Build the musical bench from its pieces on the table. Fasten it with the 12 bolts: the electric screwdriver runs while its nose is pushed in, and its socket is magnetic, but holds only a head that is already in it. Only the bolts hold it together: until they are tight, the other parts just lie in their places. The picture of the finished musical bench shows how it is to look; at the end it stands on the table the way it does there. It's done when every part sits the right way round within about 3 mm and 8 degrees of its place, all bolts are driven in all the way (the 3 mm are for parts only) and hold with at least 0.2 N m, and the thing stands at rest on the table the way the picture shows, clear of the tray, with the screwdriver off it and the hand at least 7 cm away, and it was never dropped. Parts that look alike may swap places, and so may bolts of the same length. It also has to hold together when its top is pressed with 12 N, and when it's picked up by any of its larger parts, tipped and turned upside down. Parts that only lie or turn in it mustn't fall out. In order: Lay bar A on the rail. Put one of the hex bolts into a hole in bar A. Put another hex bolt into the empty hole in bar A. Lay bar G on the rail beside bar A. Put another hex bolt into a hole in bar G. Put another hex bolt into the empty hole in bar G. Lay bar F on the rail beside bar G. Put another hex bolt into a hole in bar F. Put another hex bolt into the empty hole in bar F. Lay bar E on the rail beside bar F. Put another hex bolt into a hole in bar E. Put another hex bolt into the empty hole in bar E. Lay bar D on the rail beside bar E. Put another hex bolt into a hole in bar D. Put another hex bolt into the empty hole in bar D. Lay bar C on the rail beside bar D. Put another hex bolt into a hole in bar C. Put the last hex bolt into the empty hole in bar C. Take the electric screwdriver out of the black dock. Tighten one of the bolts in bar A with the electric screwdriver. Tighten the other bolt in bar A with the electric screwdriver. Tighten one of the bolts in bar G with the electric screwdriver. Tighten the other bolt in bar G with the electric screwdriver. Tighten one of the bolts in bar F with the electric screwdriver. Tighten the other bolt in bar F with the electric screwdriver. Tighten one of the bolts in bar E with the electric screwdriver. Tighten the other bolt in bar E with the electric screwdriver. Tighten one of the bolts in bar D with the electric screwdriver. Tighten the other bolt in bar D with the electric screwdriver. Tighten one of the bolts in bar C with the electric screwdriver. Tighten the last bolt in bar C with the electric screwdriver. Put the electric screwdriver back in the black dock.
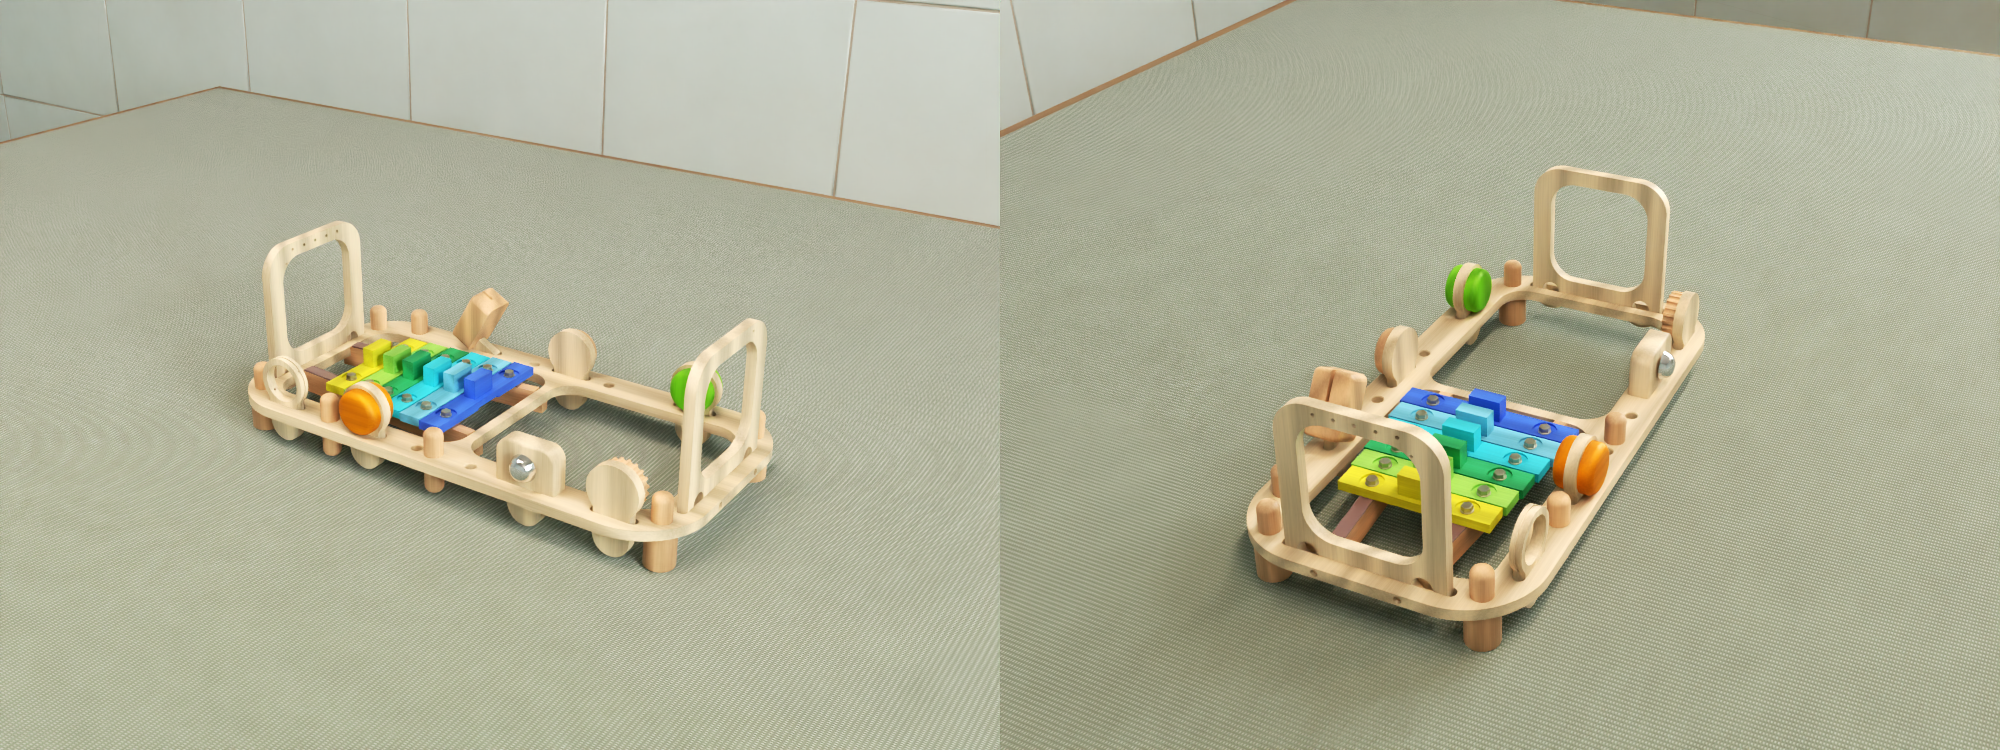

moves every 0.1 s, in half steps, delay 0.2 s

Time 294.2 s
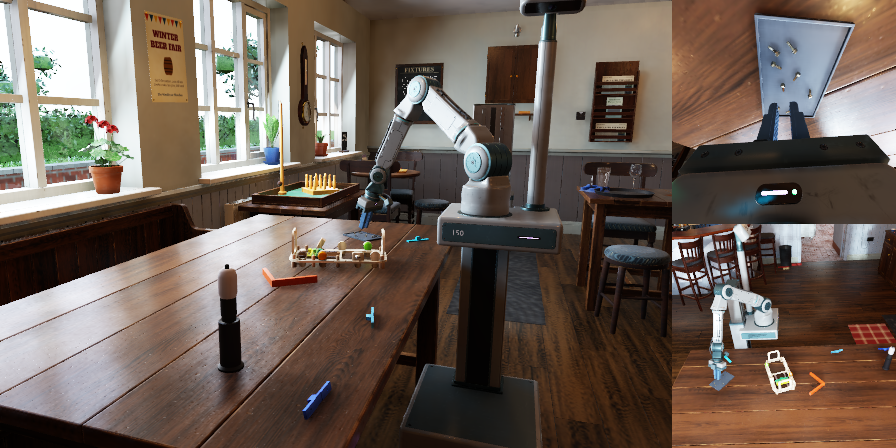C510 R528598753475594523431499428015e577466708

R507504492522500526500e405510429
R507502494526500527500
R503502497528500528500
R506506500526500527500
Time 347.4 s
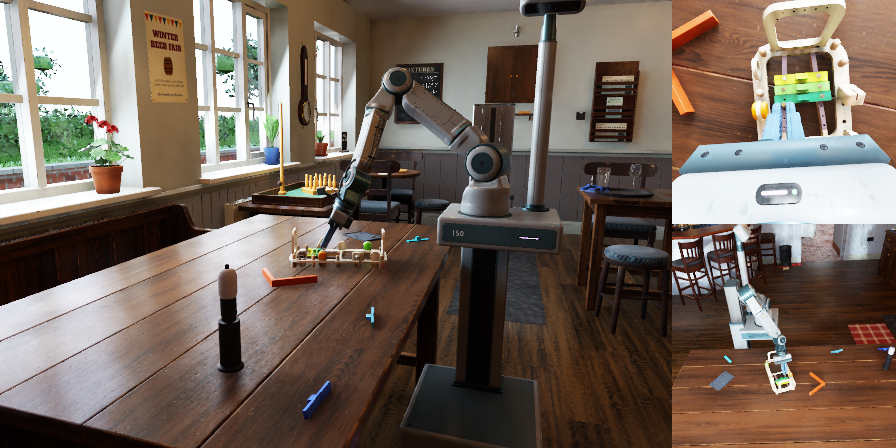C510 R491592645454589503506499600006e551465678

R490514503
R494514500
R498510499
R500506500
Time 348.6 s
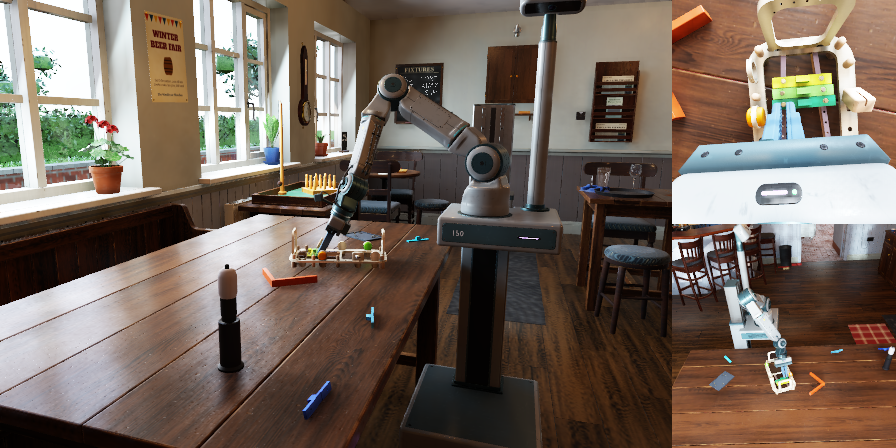C510 R489597645454589503506499600006e548470680

R500502500
hold
R498502499
R499502497
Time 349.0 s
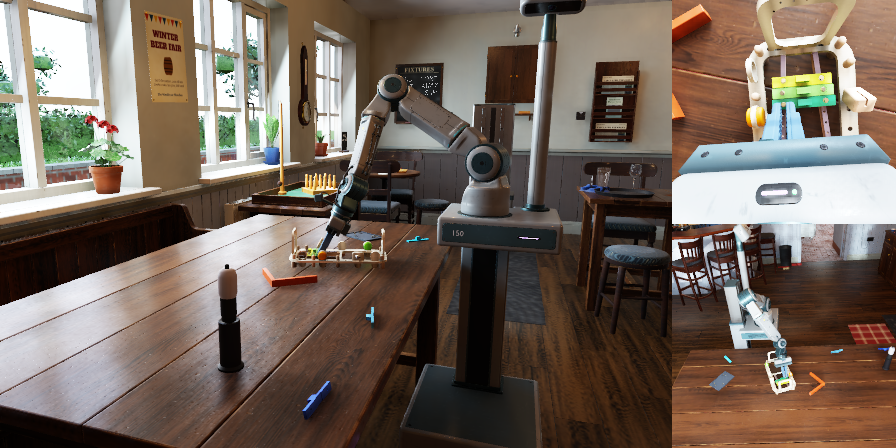C510 R489597645454589503506499600006e548470680

R500502496
R503502497
R504502501
hold
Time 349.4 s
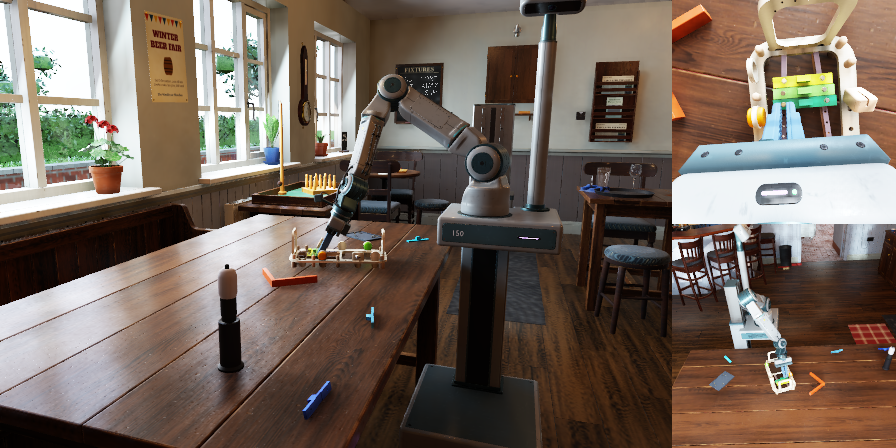C510 R489597645454589503506499600006e547470679

R499502502
R498502499
R498502499
hold
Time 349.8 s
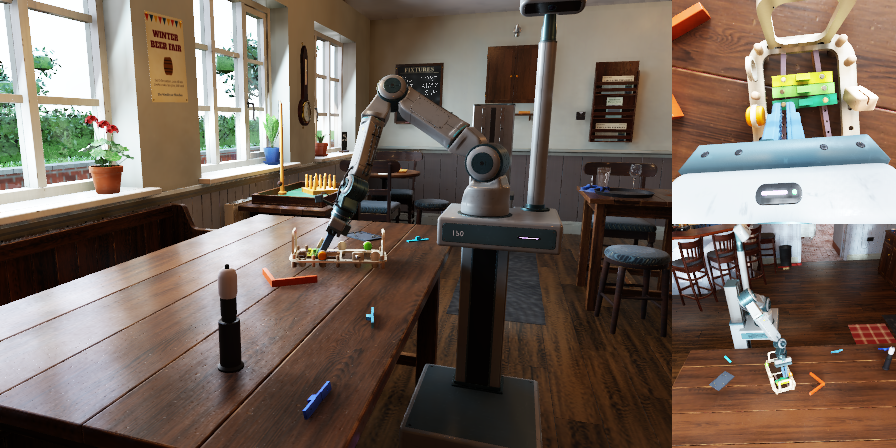C510 R489598645454589503506499600006e547470680

hold
hold
R500500500
hold
hold
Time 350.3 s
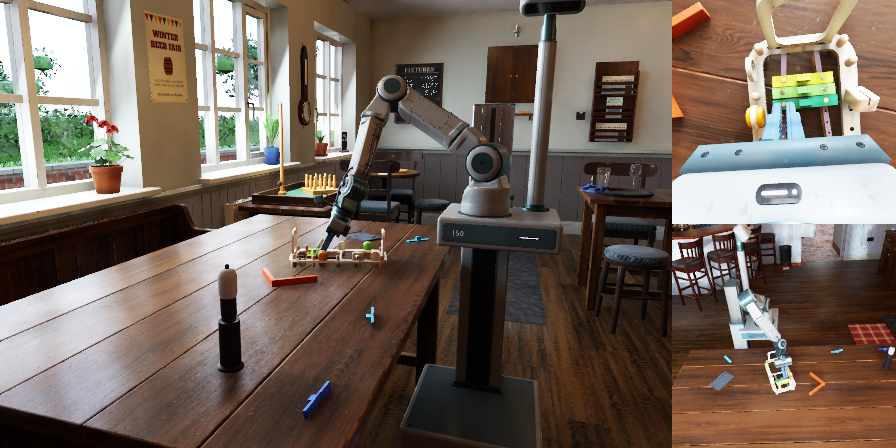C510 R489598645454589503506499600006e547470680

hold
hold
hold
hold
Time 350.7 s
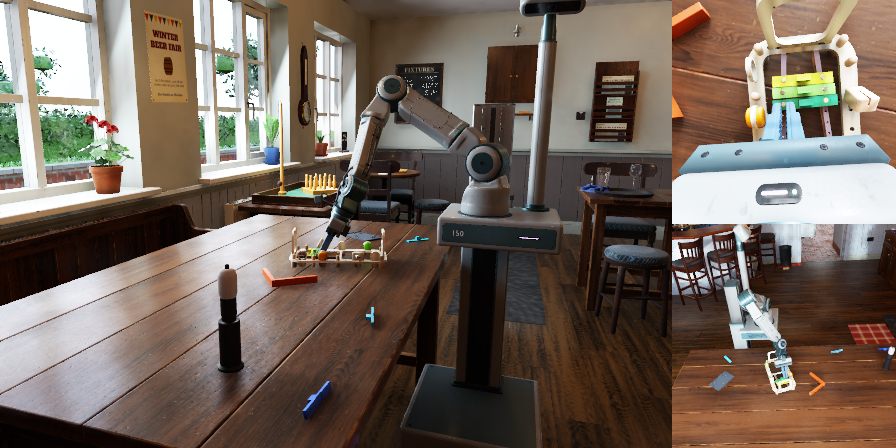C510 R489598645454589503506499600006e547470680

hold
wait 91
R498500499
R496500499
hold
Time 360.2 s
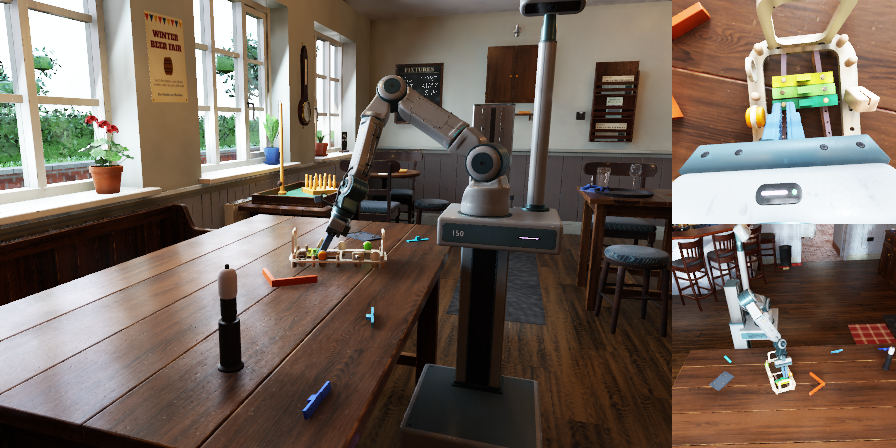C510 R489598645454589503506499600006e547470680

R498498499500500500505
hold
hold
R504490501
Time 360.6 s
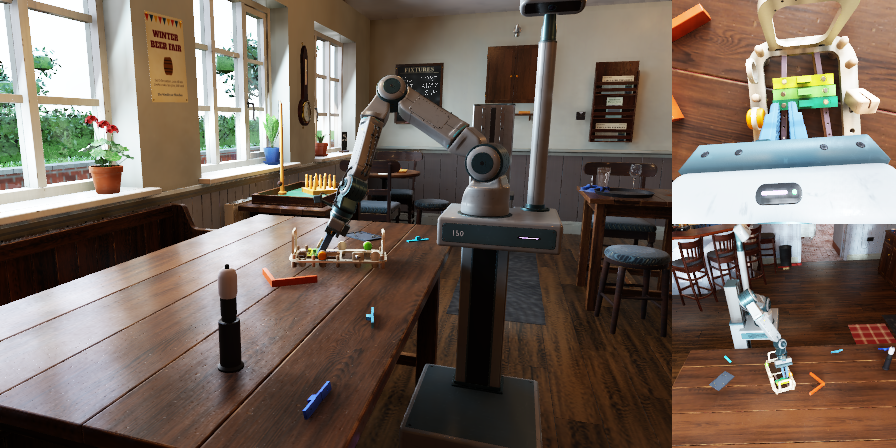C510 R488598645454589503506499600011e547470679

R507474503498504499500
R525458518498520499500e529460496
R545450539501542498505
R560458551500556496500
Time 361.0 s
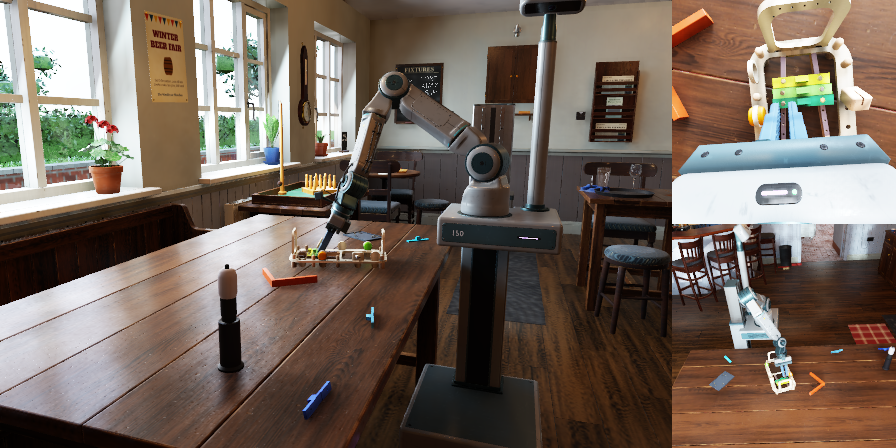C510 R491593646455589505512500599011e550465679

R562474550498560493500e534464494
R559484548497562492500
R550486547495564490500
R545488543492564488500e521484502
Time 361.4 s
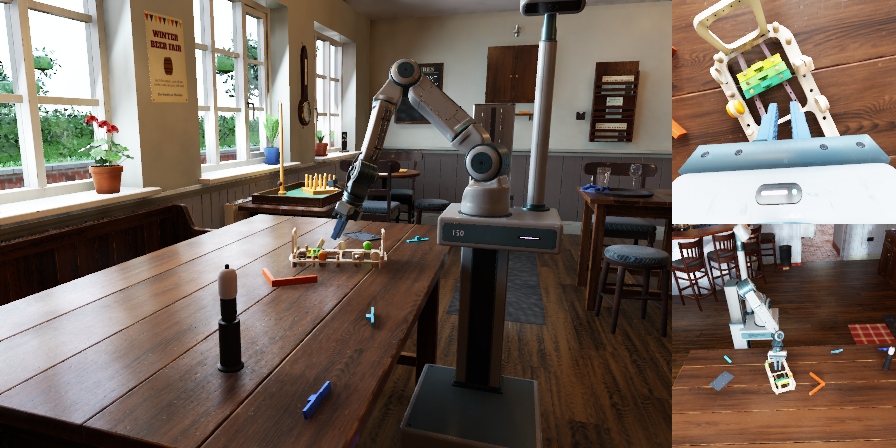C510 R502587656462590520547500588016e557458677

R542490542491562490504
R539494543488562491500
R536496540487560491503e520496525
R537498538486560492500
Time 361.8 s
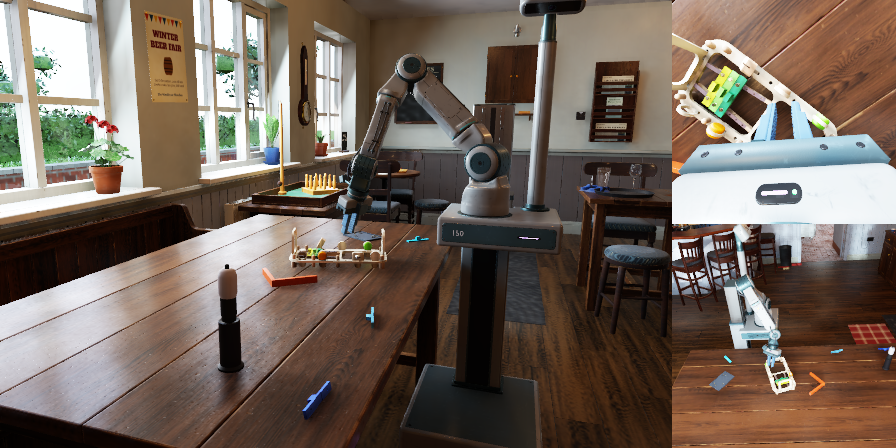C510 R512584665480594528581500558020e562454678

R539498537485560494500
R540496535484562496500e532496534
R539496539484562498504
R536496540483560500500
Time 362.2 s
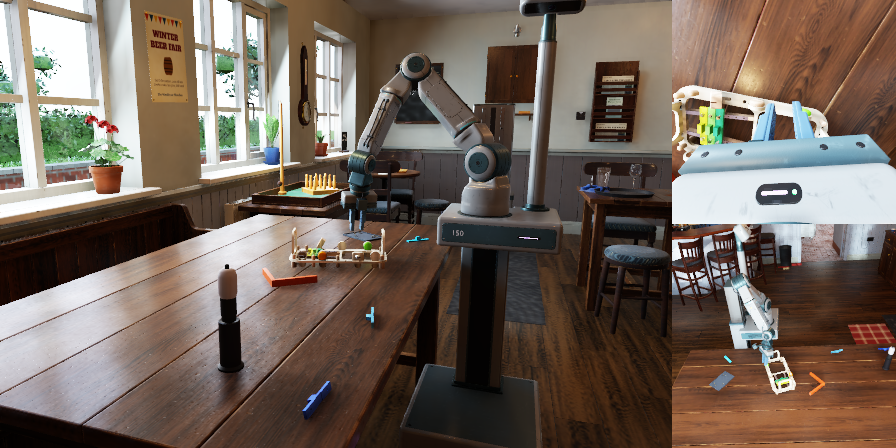C510 R520583672496597522599500517022e567453683

R534496539485560501500
R534498541489562502500
R535498543490562503500e536494523
R535498542495562502500
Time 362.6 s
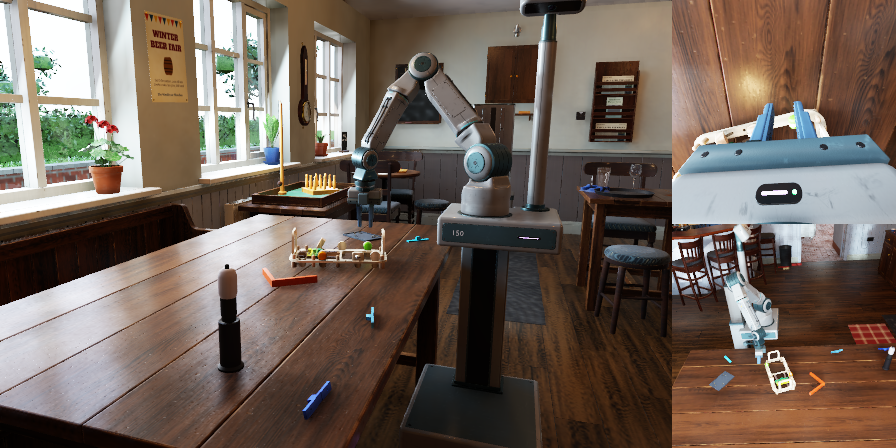C510 R528583681504599510596500472026e575452689

R535500542497562501505
R534500539501562498500
R534500541503562497500e513494501
R532500545505562493500
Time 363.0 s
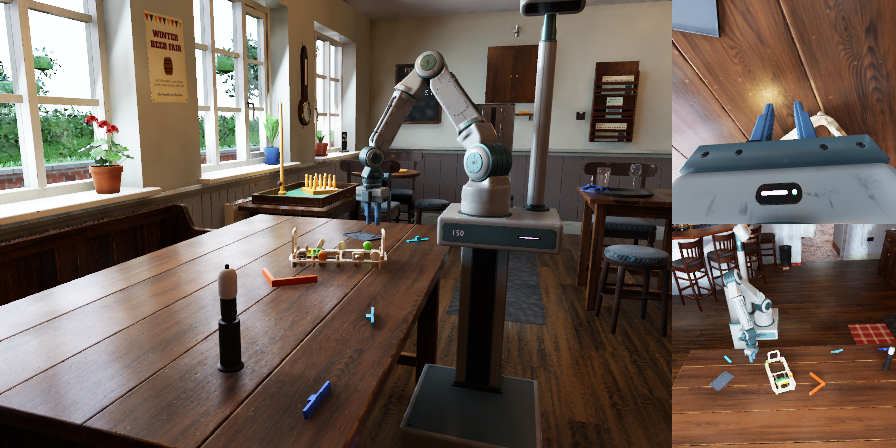C510 R536582690506600505569499427026e582449692

R534498545505562491505
R536498546504560489497
R540498547503560486500
R541502548503562486500e508510518
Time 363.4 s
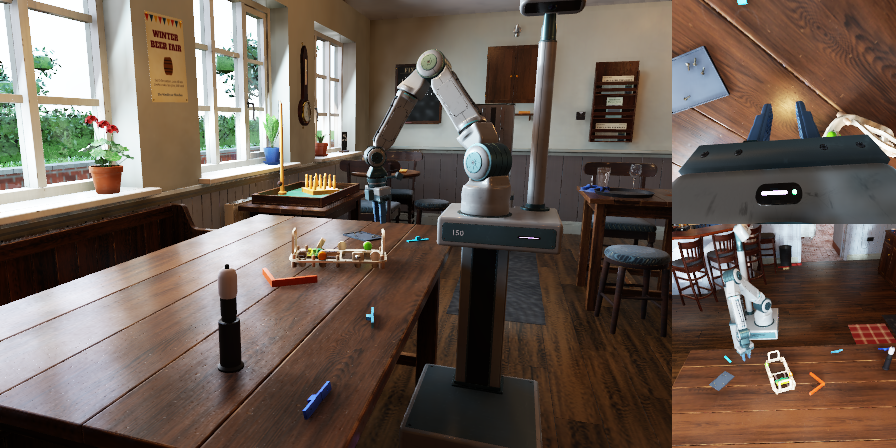C510 R543582700514599503529499404029e583449692

R540502546501562487500
R542502546500562489500
R545502550498560489500
R548504548496560488500
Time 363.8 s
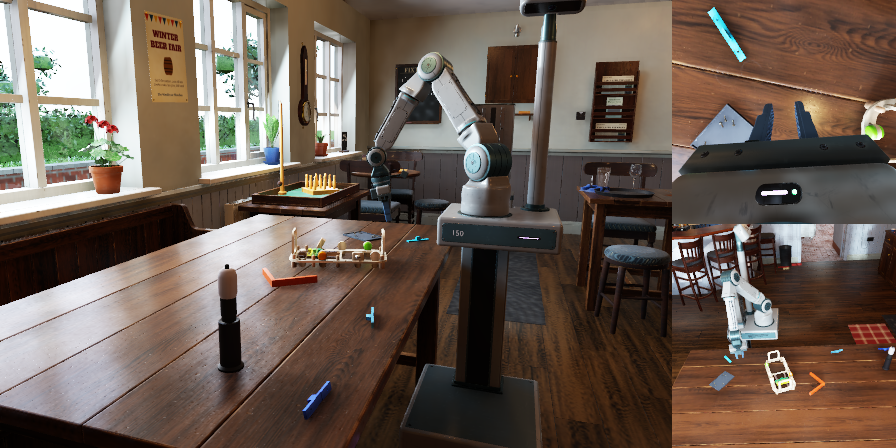C510 R551582709522597497489499401028e585450695

R550504549495562490500
R553506552497562492500e531518536
R556506554497562492500
R561510553496560494500e527516530
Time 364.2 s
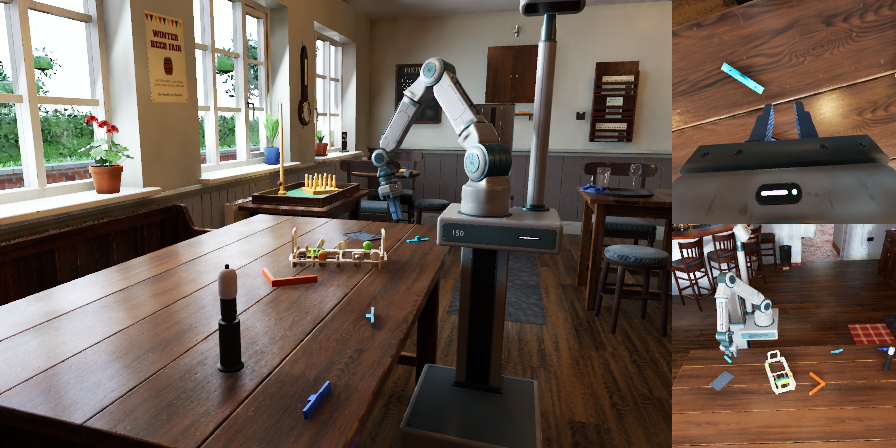C510 R562583721525595481441499419028e590454703

R561514553495556496500e511514521
R555520547496548499500e500518517
R541528537500536500500e495522518
R527528523500524500500e492520516
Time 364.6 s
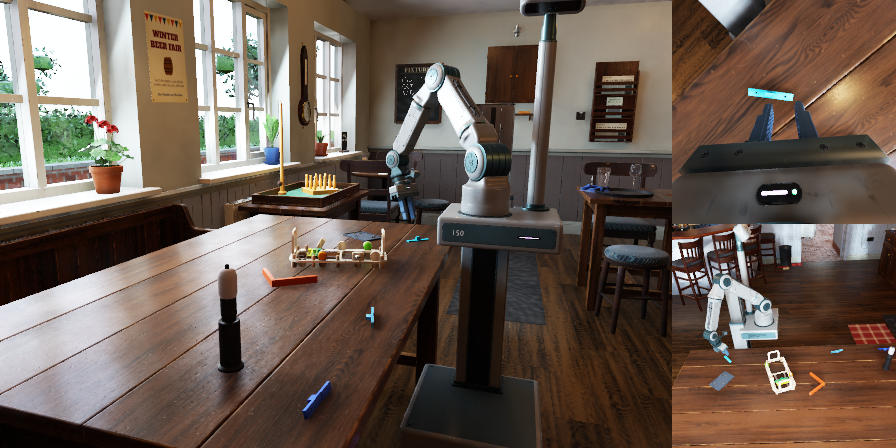C510 R575586732517593469414499450028e594458708

R513522509500514500500
R504514501500506500500
hold
hold
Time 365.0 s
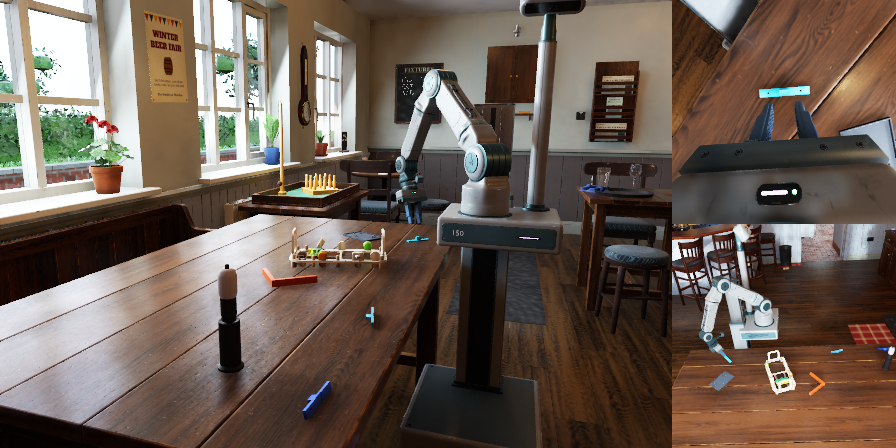C510 R579591735513593467408499461028e593461711

hold
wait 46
R501504496
R505508493
R507520488
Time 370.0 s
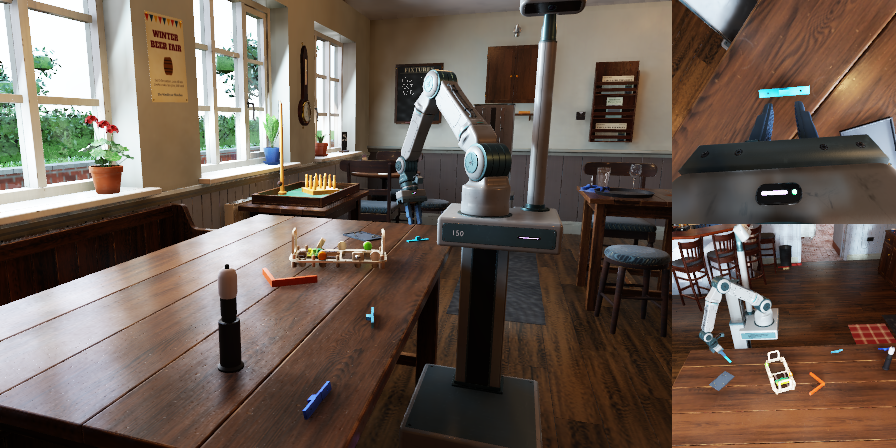C510 R579592735513593467408499461028e593461711

R507532481
R507538481
R505538487
R504530491
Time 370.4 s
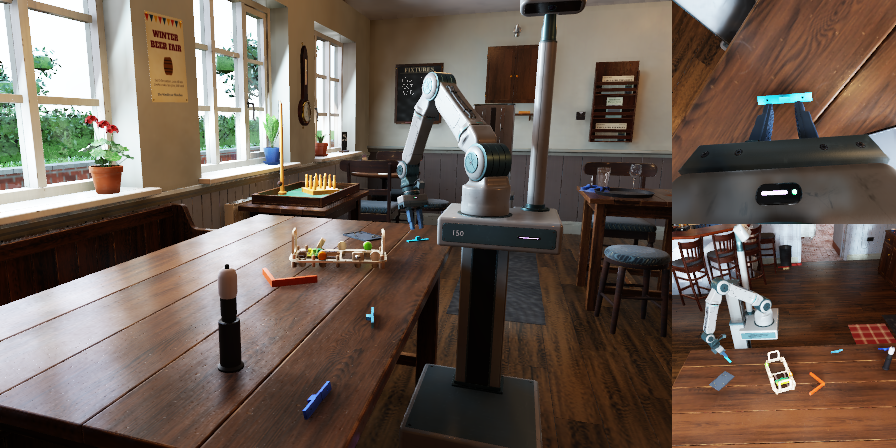C510 R580597732513593467408499461028e592463712

R501520496
R501512498
R500510500
R500508500
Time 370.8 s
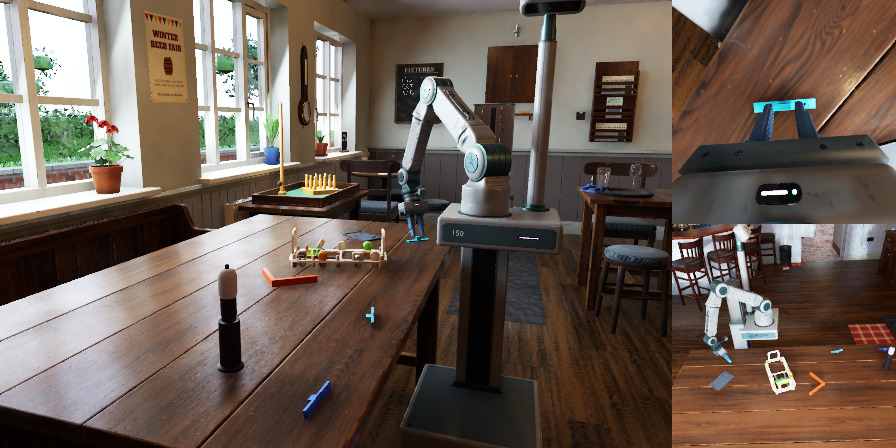C510 R580602730513593467408499461028e590467715

R500506500
R503504499
R503504499
hold
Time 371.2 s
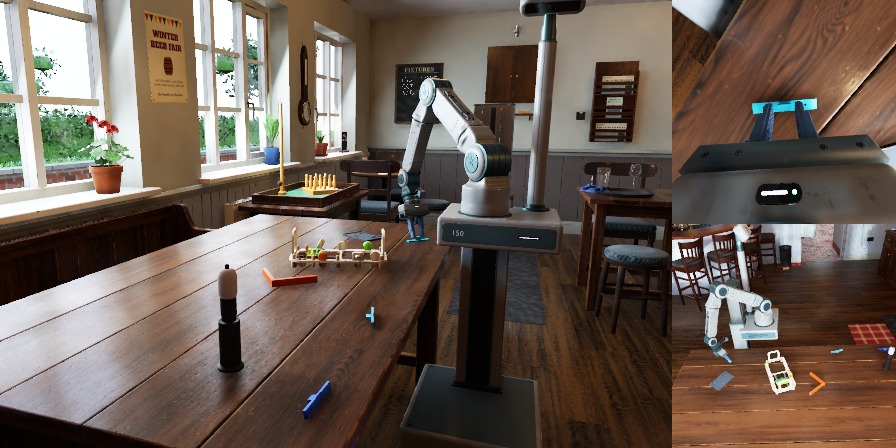C510 R580604730513593467408499461028e590468716

R500502500
R500500500500502500496
hold
R500500500500500500496
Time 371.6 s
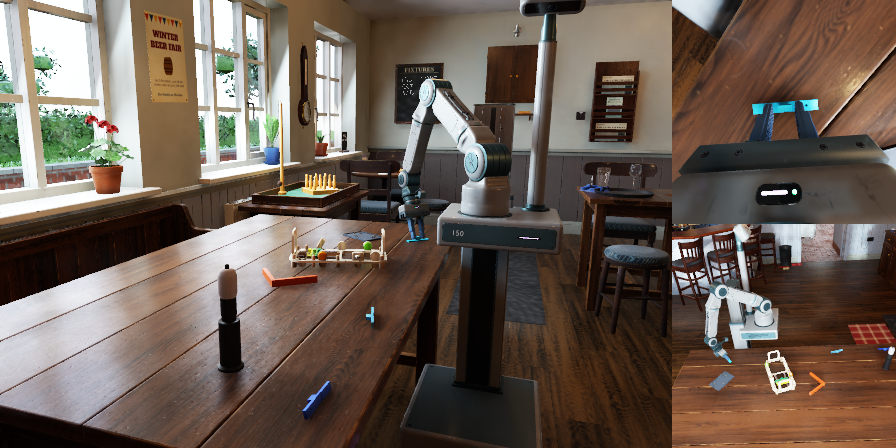C510 R581604730513593467408499461024e590468716

hold
R500500500501500498496
hold
R500500500500500500496
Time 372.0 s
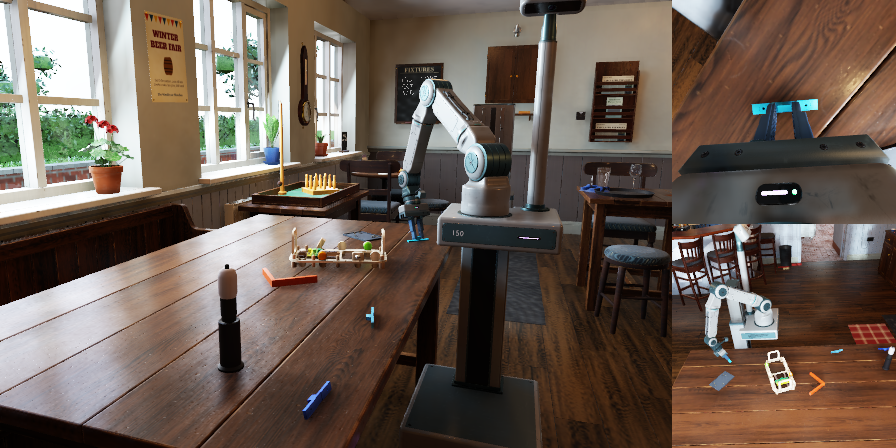C510 R581604730513593467408499461017e590468716

hold
hold
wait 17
R500496500
R498482499
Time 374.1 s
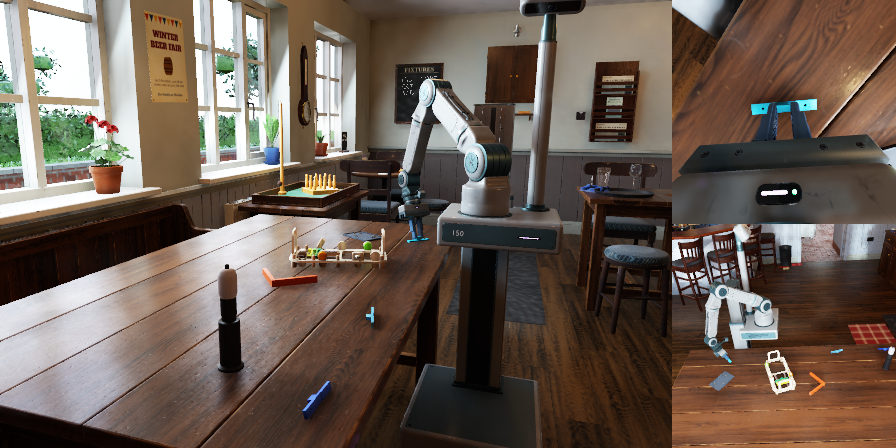C510 R581604730513593467408499461017e590468716

R493466495502506501500
R474448477502516501500
R453438456502528501500
R434442438506538502500
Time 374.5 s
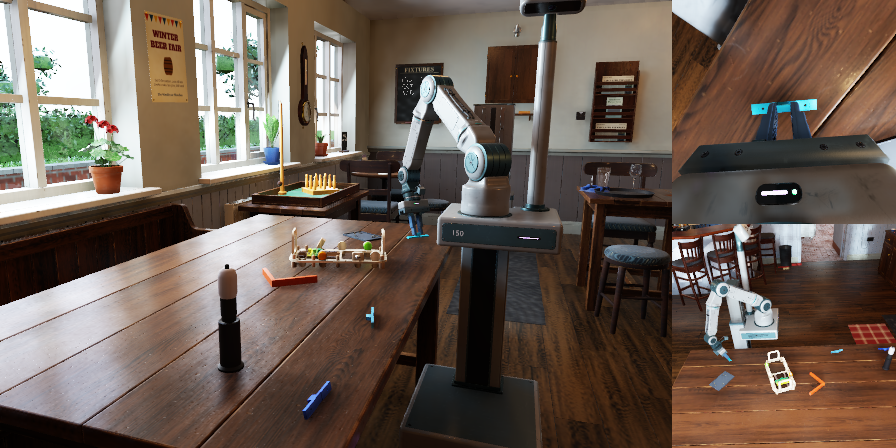C510 R580599729512594467407500464017e590465714

R427454429510544502500
R423466427515548501500
R420474429519552501500
R421482427522554500500
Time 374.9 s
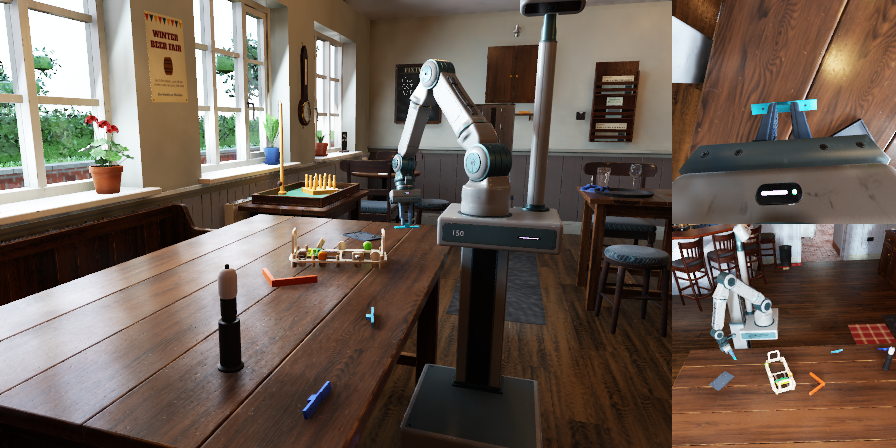C510 R563588715501596472400500497017e586451697

R424486426523556496500
R424486430520556493500
R423486434516556493500e446488406
R423488432508560497500
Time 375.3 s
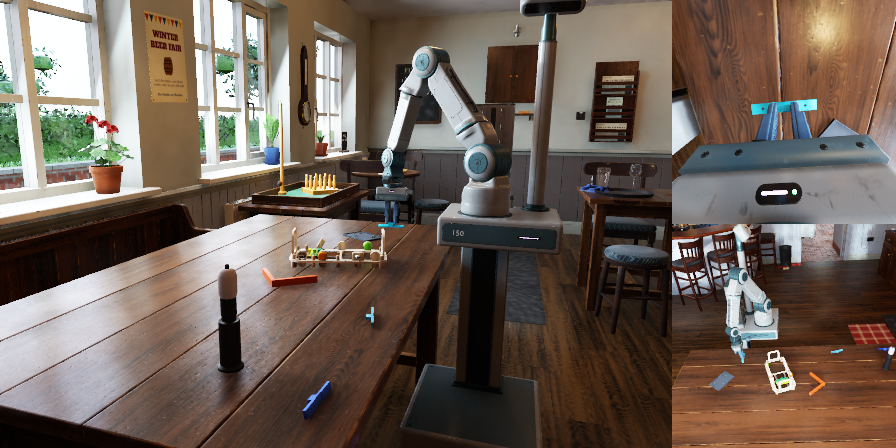C510 R549584701496599487405500532017e579446683

R425490428501562503500
R424492426492562510500
R424492426487562516500
R422496425485560522500
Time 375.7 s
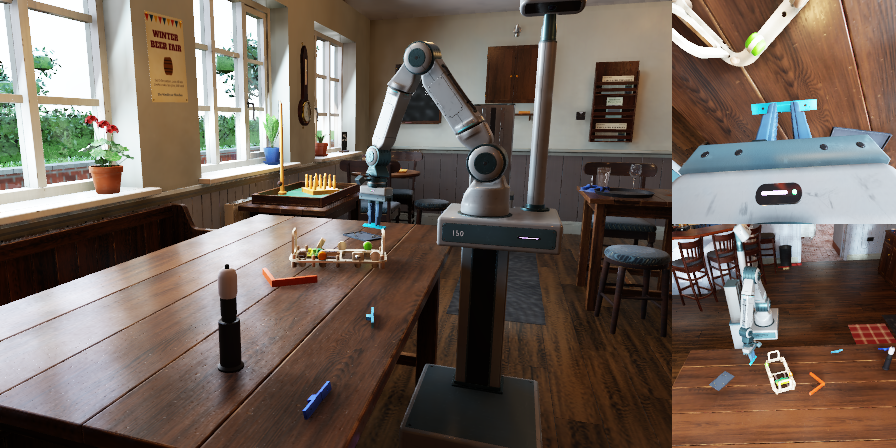C510 R531582684491599493432499574017e568444663

R418500423487558523500
R417502427490556520500
R414502428493552519500
R418506430497546514500
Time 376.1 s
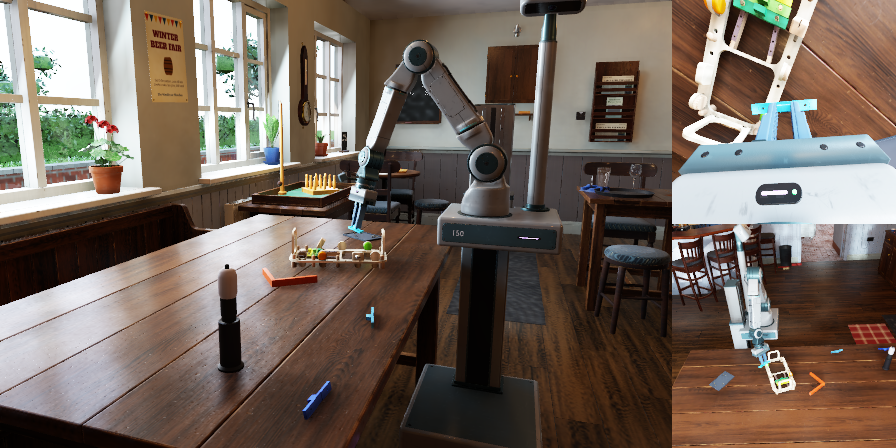C510 R513582668473596492470499595017e566445660

R426512435498538510500
R439518447500528506500
R459522463501520503500
R476522480501512503500
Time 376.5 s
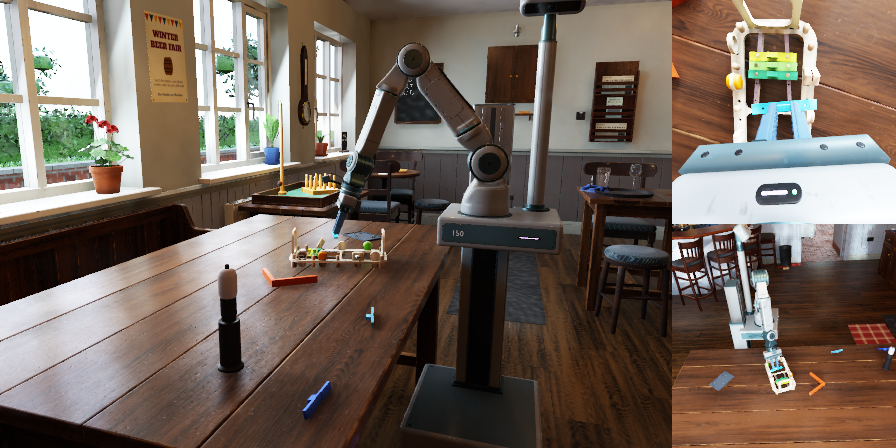C510 R499584656465594499496500600017e560448654

R489518489499506502500
R497510501
R498502499500500500500
hold
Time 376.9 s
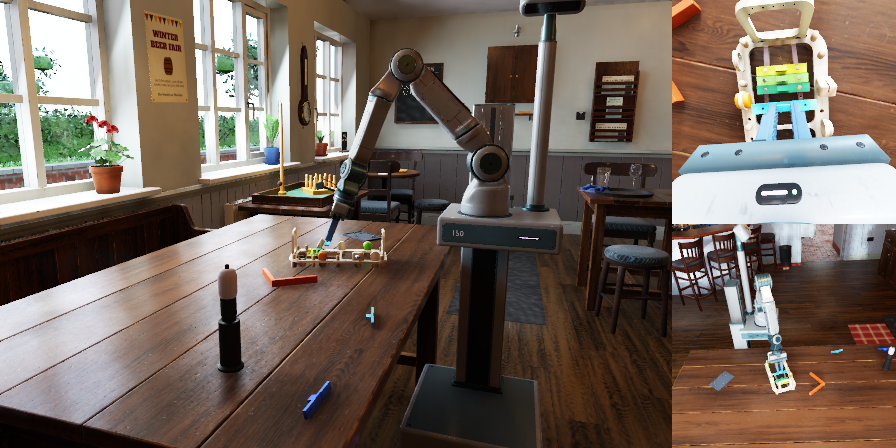C510 R495588652464593502505500600017e554452652

hold
hold
hold
hold
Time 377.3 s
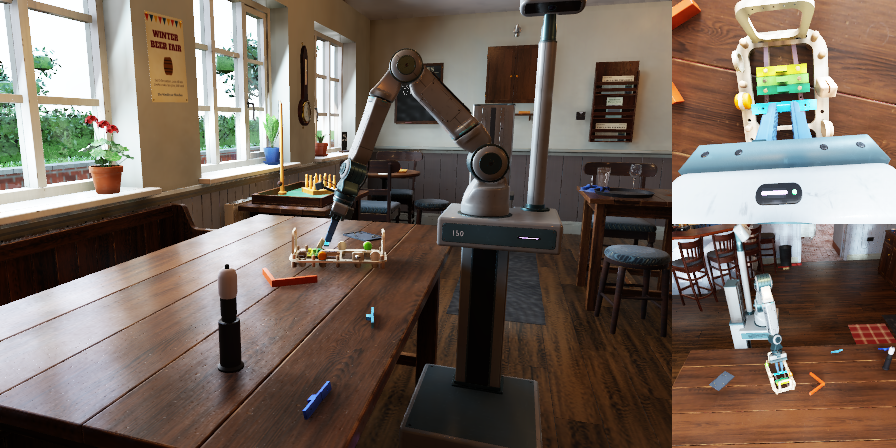C510 R495588652464593502505500600017e554452651

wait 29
R500502500
R500508500500502500500
R499516502
R497524501
R494528500
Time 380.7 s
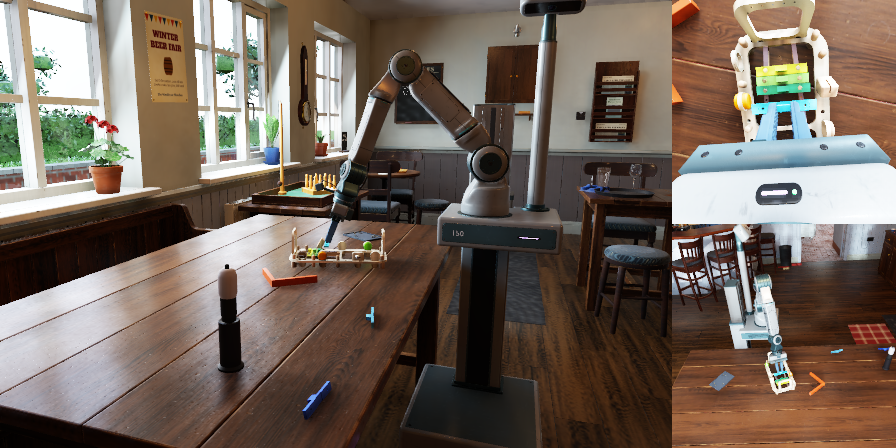C510 R495589652464593502505500600017e553453652

R494526498
R496518499
R498510499
R498506499e495504496
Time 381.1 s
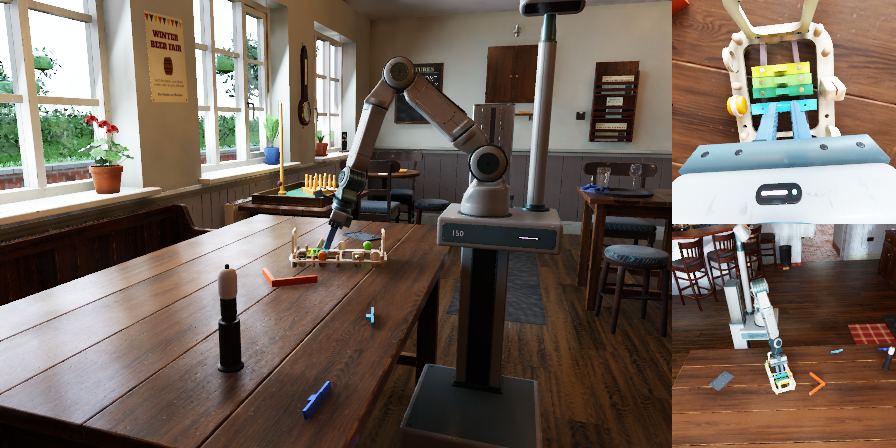C510 R494595652464593502505500600017e550458659

R496504499
R496504499
R497506501
R497506503
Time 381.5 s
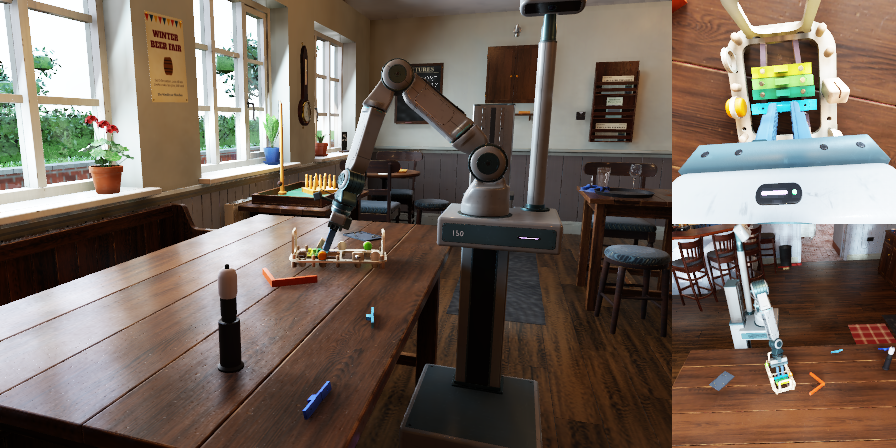C510 R493596652464593502505500600017e548459659

R497504501
R498502499
hold
hold
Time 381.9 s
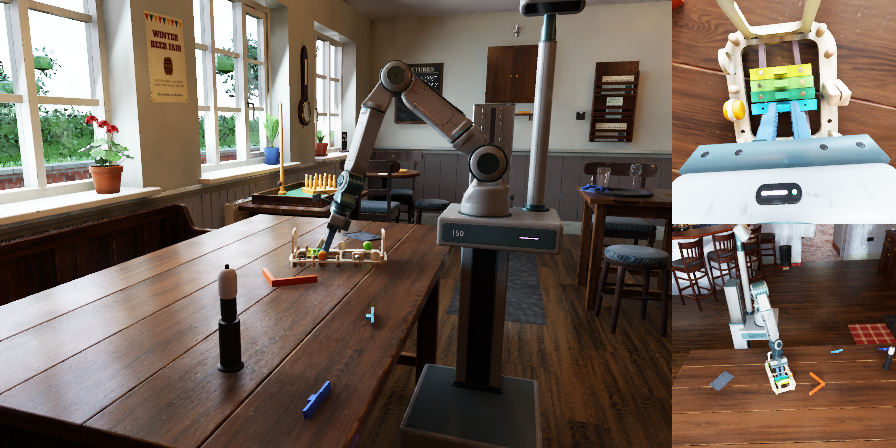C510 R492597652464593502505500600017e548460659

hold
hold
hold
hold
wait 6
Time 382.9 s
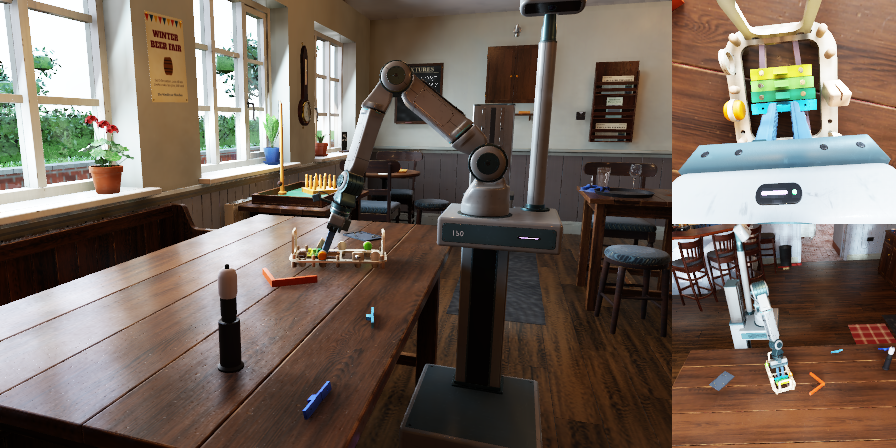C510 R492597652464593502505500600017e548460659

hold
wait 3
R500502500500500500514
R500502500500500500511
hold
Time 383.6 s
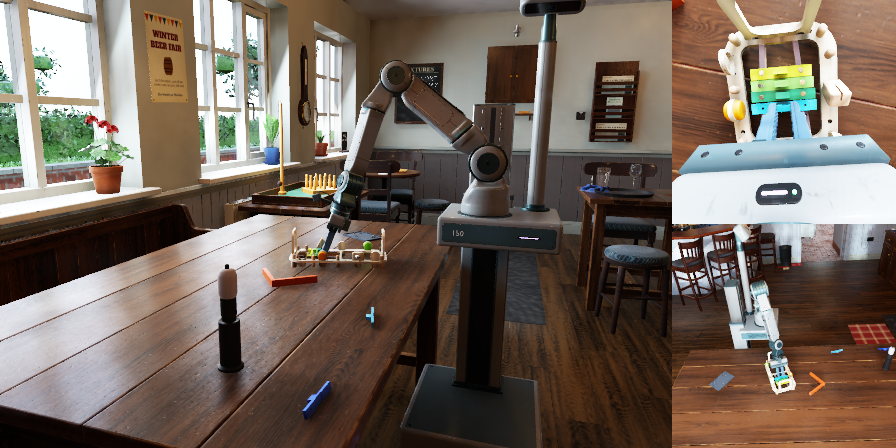C510 R492597652464593502505500600017e548460659

hold
hold
R500488500
R501472503
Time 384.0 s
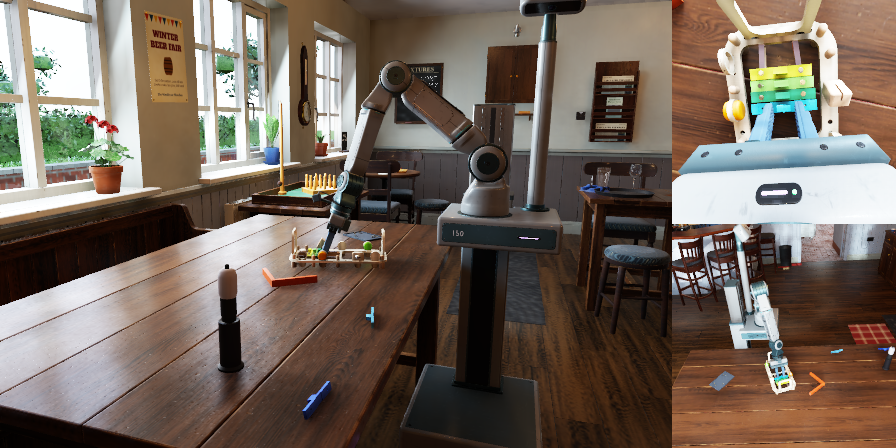C510 R492598652464593502505500600028e547461660

R510456523500494500500
R521450551501484498500
R528458577500474496500
R528474588501468492494
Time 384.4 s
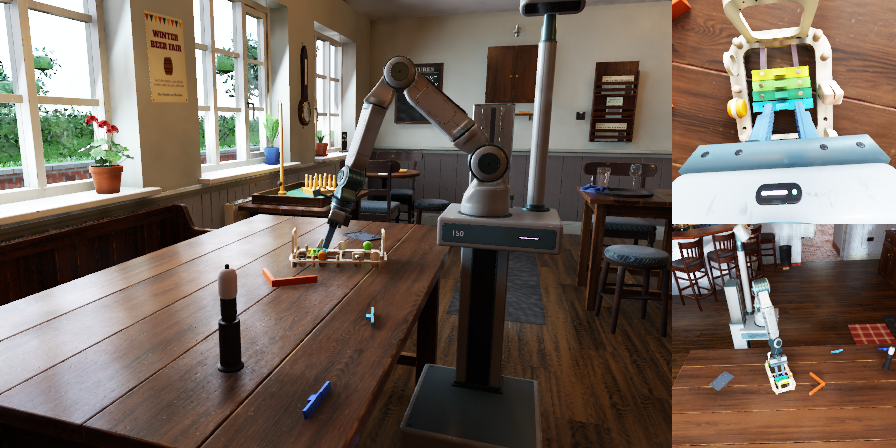C510 R494591655464593501502499600028e553454656

R529486597502464488500
R532490596504460484497
R531492598505458481500
R528496599509454478496
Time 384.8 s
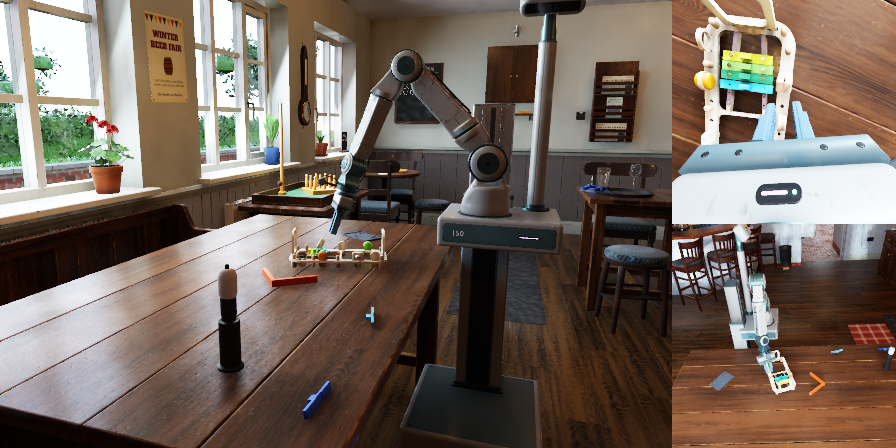C510 R500586674471596494478499597019e557452661

R525500602511452476500
R522502603513450477500
R521502607517448479500e477530526
R524502610521446478500
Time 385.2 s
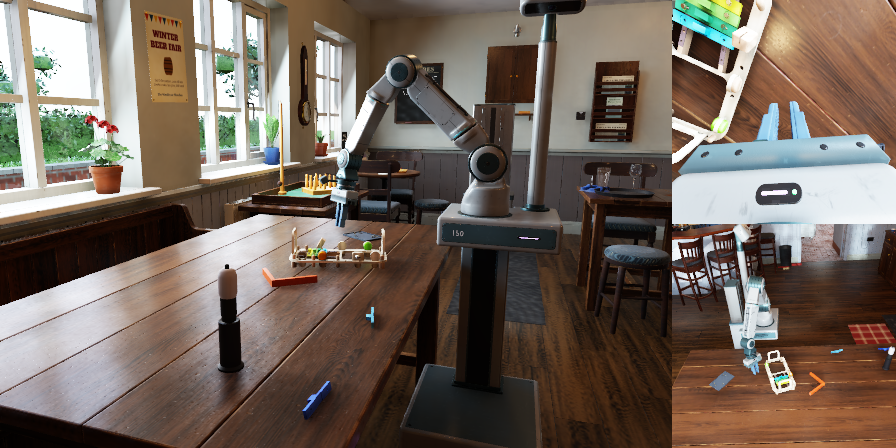C510 R505585693487599493450499586015e554455663

R527504609522446481500
R528506605524446483503
R525508606525448486500
R520510609526448489500
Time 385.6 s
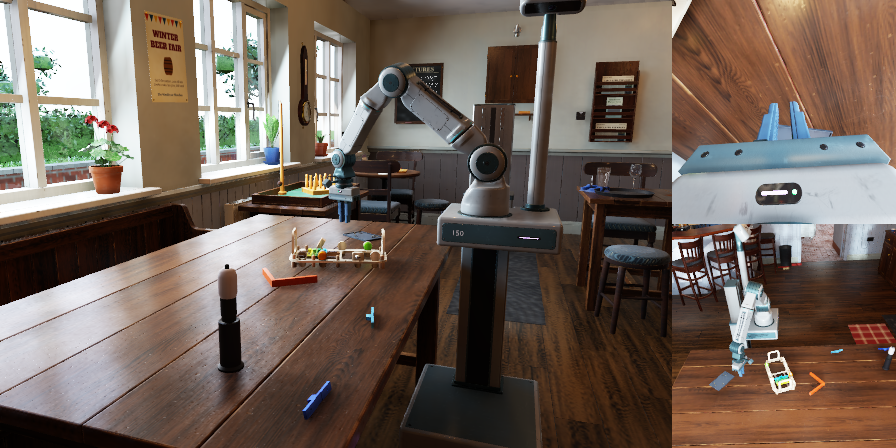C510 R511585719504600507417499556015e549462669

R518514608523450492496e499522540
R522518605519454495500
R523522597515460499500
R521528585511466500500
